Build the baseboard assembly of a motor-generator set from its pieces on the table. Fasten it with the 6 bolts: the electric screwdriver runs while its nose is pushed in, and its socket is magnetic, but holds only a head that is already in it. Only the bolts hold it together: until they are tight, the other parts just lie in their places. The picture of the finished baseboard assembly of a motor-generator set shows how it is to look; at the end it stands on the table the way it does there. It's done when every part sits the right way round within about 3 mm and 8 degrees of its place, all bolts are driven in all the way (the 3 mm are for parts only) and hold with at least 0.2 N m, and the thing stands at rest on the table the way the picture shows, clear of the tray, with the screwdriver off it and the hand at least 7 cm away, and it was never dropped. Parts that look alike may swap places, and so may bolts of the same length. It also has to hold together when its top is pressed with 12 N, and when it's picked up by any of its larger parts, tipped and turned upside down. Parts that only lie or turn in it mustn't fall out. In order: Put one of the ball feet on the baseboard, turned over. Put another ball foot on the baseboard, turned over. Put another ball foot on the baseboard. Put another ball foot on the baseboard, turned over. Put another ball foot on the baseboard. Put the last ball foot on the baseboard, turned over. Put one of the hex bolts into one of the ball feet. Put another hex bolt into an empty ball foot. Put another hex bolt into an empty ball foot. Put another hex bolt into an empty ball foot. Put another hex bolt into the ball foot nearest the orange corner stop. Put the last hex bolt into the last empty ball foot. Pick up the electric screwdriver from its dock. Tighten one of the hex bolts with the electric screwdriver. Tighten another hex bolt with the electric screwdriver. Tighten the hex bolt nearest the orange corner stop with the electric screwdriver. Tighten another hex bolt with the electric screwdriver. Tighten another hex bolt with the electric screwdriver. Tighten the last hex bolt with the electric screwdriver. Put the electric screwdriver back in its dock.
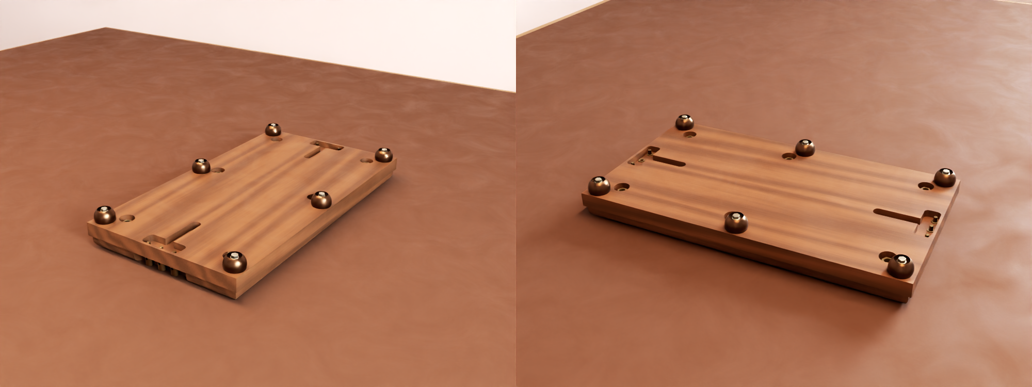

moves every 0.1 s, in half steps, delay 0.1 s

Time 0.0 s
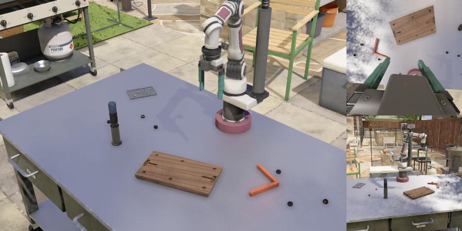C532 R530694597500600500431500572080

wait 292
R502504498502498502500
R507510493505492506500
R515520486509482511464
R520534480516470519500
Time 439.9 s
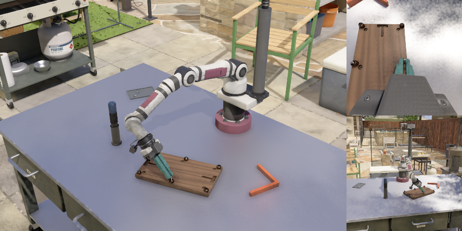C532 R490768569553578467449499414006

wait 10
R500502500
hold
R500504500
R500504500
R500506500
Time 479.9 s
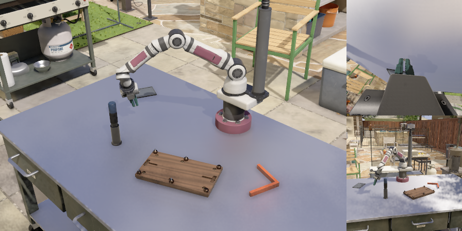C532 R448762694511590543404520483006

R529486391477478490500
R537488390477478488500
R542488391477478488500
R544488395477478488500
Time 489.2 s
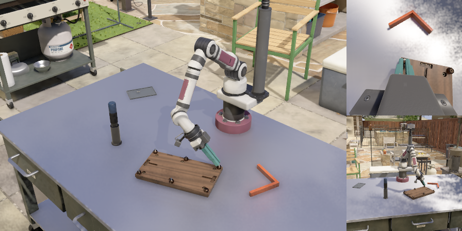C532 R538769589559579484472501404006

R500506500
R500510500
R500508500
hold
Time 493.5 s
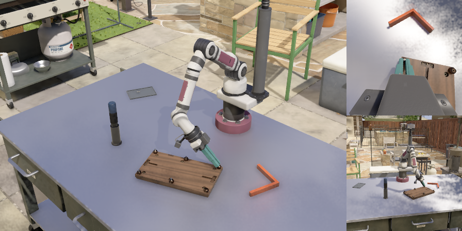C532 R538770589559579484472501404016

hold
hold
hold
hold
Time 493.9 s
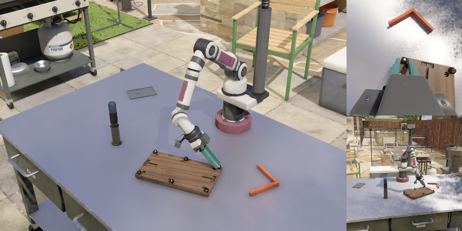C532 R538770589559579484472501404022

hold
hold
hold
hold
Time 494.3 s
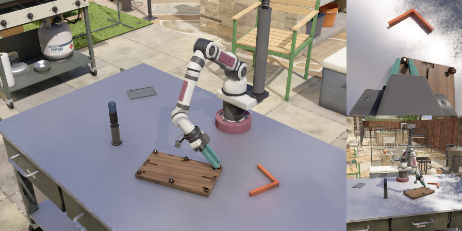C532 R538770589559579484472501404022

hold
hold
hold
hold
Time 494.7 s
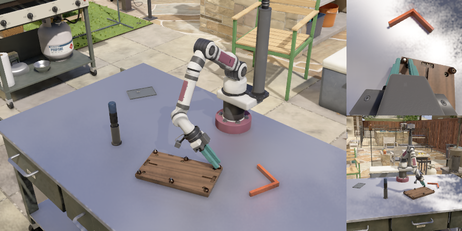C532 R538770589559579484472501404022

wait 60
R500498500
R498492500
R492486503502504500496
R478476506502510502500
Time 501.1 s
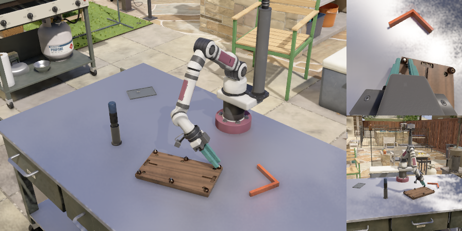C532 R537769589559579483471501404022

R461472514504516502500
R444476522506522501500
R429480531508530501500
R416484540510536501500
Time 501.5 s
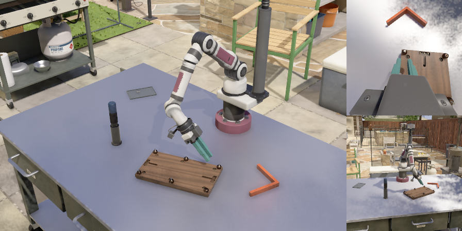C532 R525763594555580477455504411018

R406486549512540503500
R403488556512542503500
R403490560510540503500
R405490560510540503500
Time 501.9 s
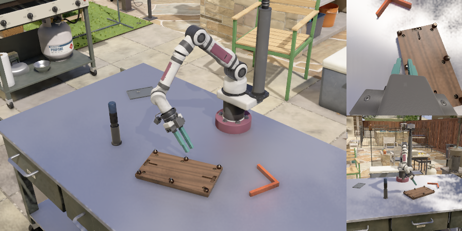C532 R505760606545583467431510429018

R409490559512540503500
R414492563512540501500
R418494568510540501500
R419498574510540501500
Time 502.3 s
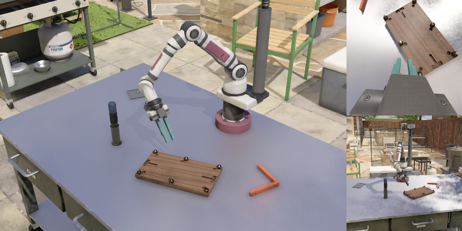C532 R486758620534586461413514454018

R421500576510538503500
R429502575510536501500
R433502575510536501500
R434502581510536501500
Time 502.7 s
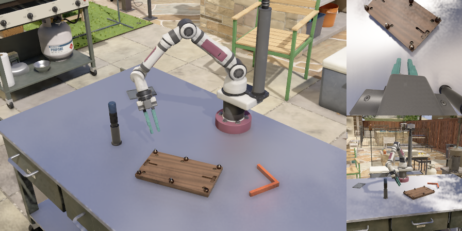C532 R470758636523588459403516481018

R434502587508536501500
R439504592508536501500
R443508596510536501500
R445508596510536501500
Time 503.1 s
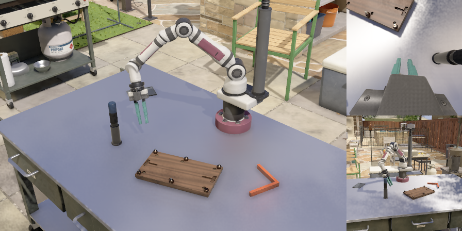C532 R457759656512591459402517508018

R447508596508536501500
R451510599508536501500
R456512601508534501500
R461512598508532501500
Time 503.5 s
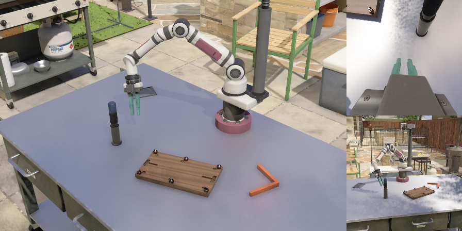C532 R447761677502592462407516534018

R467512598508532501500
R470512601508532501500
R472514605508532501500
R477516609508532503500
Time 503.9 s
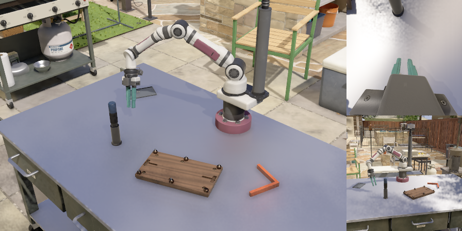C532 R441763699494594467418514556018

R479516611508532503500
R483518610508532503500
R489520610508532503500
R495520611506532503500
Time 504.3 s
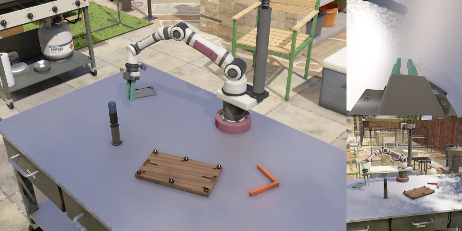C532 R437767723485595474434510574018

R499520611506532503500
R503518610508530503500
R506518606508528503500
R506518598508528503500
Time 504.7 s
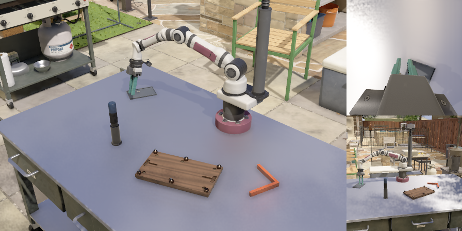C532 R438770746479596482452506587018

R504520586508524503500
R505522570506520503500
R505520550504514504500
R503516528504508502500
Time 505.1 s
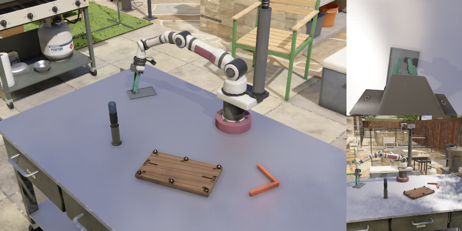C532 R440775761475596488465502594018

R501512512
hold
hold
hold
hold
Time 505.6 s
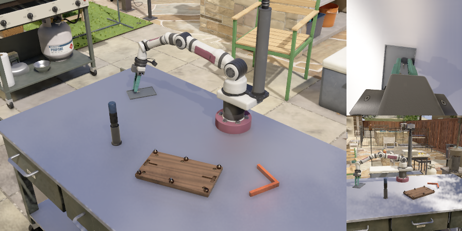C532 R440776763474596490466501594018

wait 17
R500500500500500500495
R504502502500496500500
R508504503500492500500
R510504503500490500500
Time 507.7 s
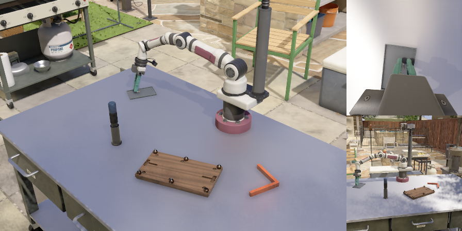C532 R441777763475596489464501593013

R508506501500490500500
R504508502
R502508500500496500500
R500506500
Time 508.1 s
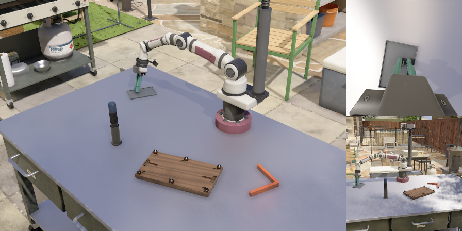C532 R442778763475596488459501591013

R500506500
R500506498
R500506498
R500506498
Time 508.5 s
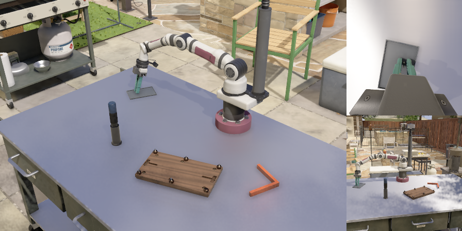C532 R442779763475596488458500591013

R500500500
hold
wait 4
R500500498500500500487
hold
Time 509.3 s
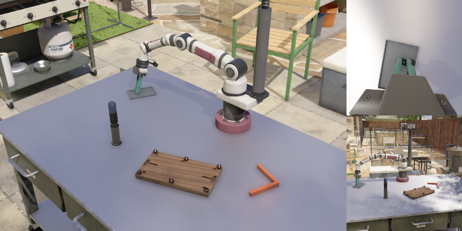C532 R442779763475596488458500591013

hold
hold
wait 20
R502496500500498500500
R506490499500496500500
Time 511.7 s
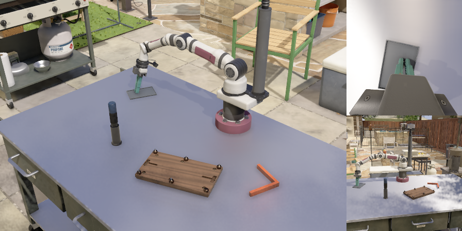C532 R442779763475596488458500591006

R514482499500488500500
R524476498502478498500
R540478494502464498500
R551484491500450498500
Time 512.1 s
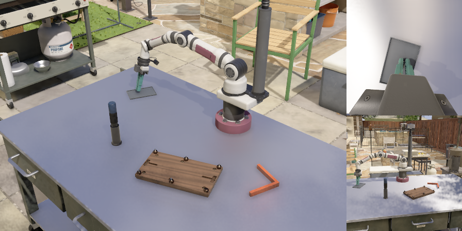C532 R446775762477596486447500585006

R555496489500446498500
R553508487498450498500
R543516490498462498500
R529518493498474498500
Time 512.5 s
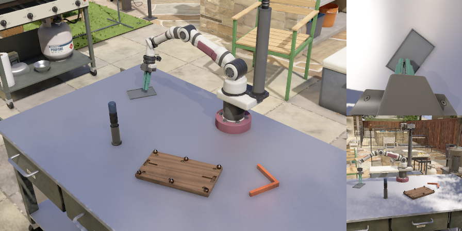C532 R457775760484596478420500560006

R516516496498484500500
R506512499
hold
hold
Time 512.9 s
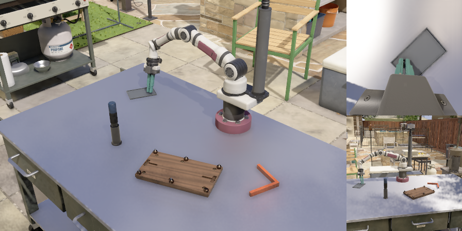C532 R460778759486596476414501552006

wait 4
R500502500
R500504500
R500506500
R500506500
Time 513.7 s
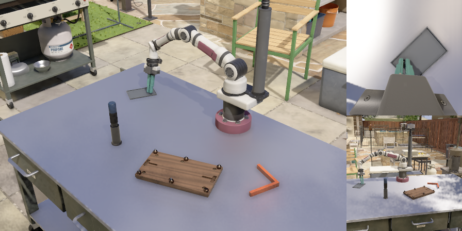C532 R460778759486596476415500552006

R500506500
R500506500
R500508500
R500500500
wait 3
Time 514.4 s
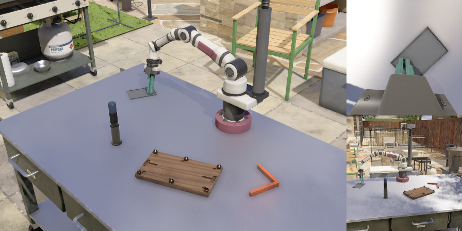C532 R460779759486596476415500552006

hold
hold
R500500498500500500514
R500500498500500500507
R500500500
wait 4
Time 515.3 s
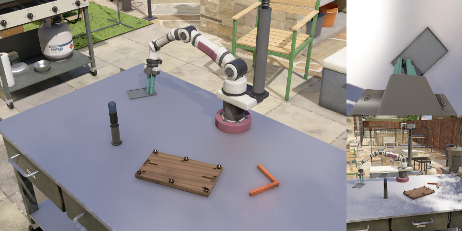C532 R460779759486596476415500552013

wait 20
R500498500
R500494498502500498500
R500488498507498491505
R502484498512496483500
R504480496524498474500
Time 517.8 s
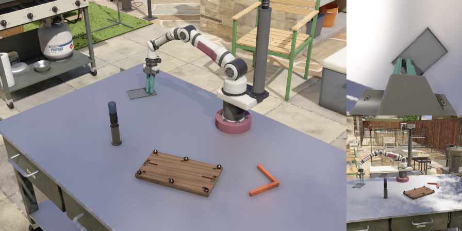C532 R460777759493598481414504551018

R506478495535498466500
R506482497544498461500
R504488500552500459500
R500498502559500462500
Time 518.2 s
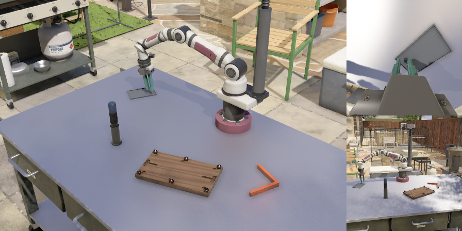C532 R461773758520597512416511553018

R496506504563498468500
R494508505560496474500
R492508503552494481500
R494510501539494488500
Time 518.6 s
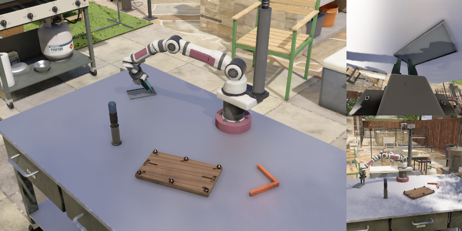C532 R460774759537578550416504554018

R496508498527494493500
R498506498516496496500
hold
hold
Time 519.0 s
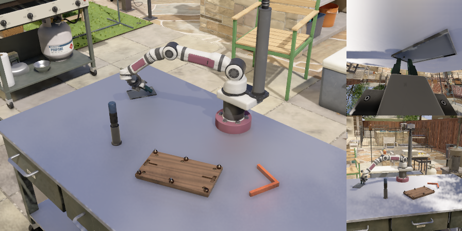C532 R460775759538569561415500552018

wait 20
R500500502500500500495
R502502504
R507506507
R507506507500502500500
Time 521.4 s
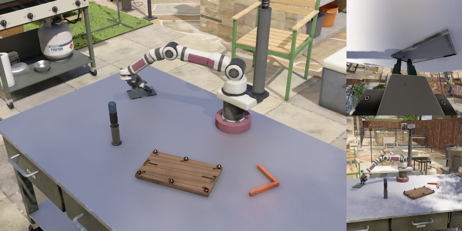C532 R460776760538570561415500552013

R505506508
R503506506
R502506504
R500506500
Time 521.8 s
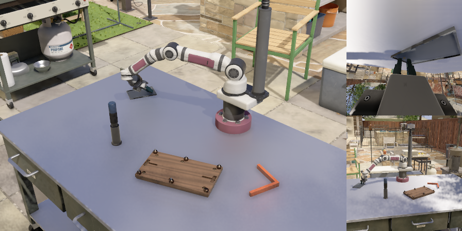C532 R461777761538570561415500553013

R500506500
R500506500
R500504500
R500506498
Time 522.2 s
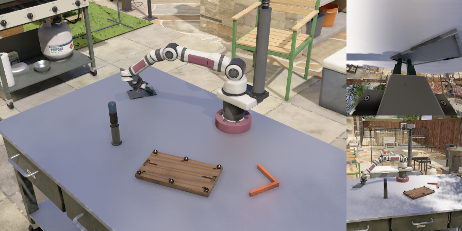C532 R461778761538569561415500553013

R500508498
R500500500
hold
hold
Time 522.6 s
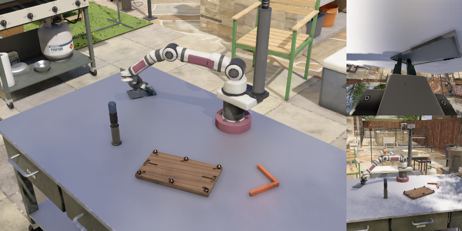C532 R461778761538569561415500553013

hold
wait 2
R500500500500500500487
hold
hold
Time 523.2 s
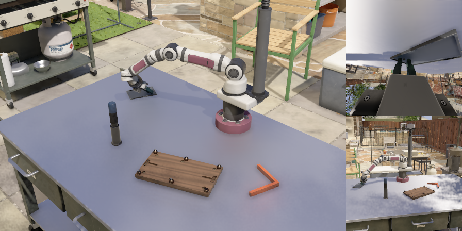C532 R461778761538569561415500553007

hold
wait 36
R500496500
R500488500
R497478492498498498500
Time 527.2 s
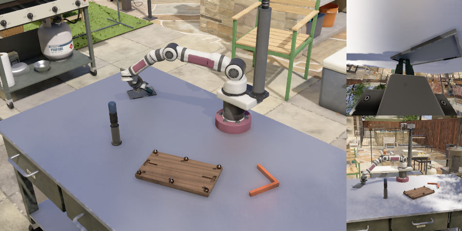C532 R461777761538569561415500553006

R492468479496496498500
R488462457492494497500
R488460435487490495500
R488464415485486495500
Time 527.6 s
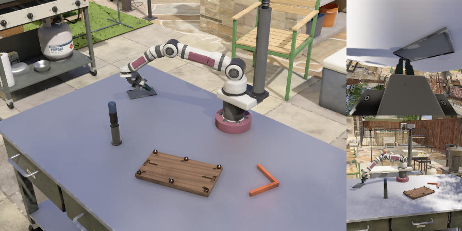C532 R459770754536572560413503549006

R486468401483484496500
R484470395482484496500
R484470395479484494500
R490470396479482494500
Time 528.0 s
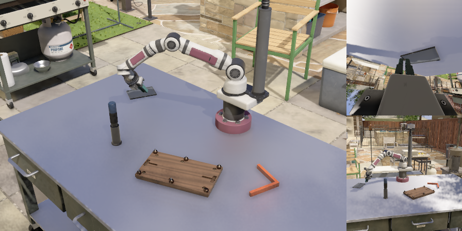C532 R455763733531578555408511537006

R494470396480482496500
R500470394480482496500
R504472393479482494500
R506474395477480494500
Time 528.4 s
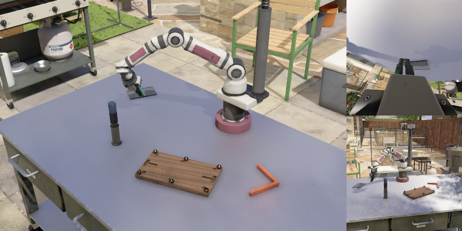C532 R454756710526584548404518521006

R506478395478480496500
R509480391478480496500
R515482388477480494500
R517486386477478492500
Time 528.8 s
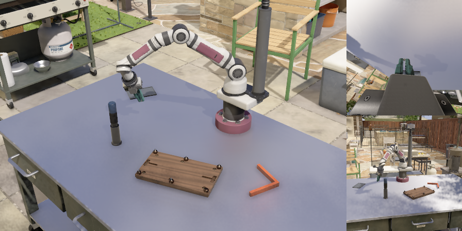C532 R456751687522590538403522502006

R519488388477478492500
R519490390475478494500
R520492392475478494500
R524492393475478492500
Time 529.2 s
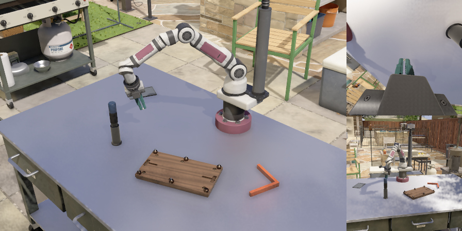C532 R460749663520594527405525482006

R528494393475476490500
R532498394477476490500
R536500396477478490500
R538500396475478490500
